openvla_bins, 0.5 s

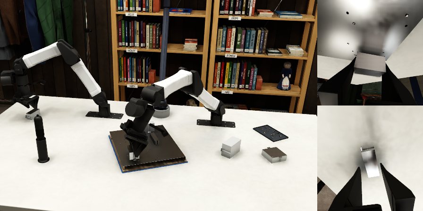R -670 7 1804, -1 92 40, 94 14 -30, 46. L -95 188 1405, -48 85 21, 29 38 -88, 60. Camera 791, 2 -92 -40

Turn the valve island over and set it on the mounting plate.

128 128 128 128 128 128 157 129 135 131 129 126 128 170
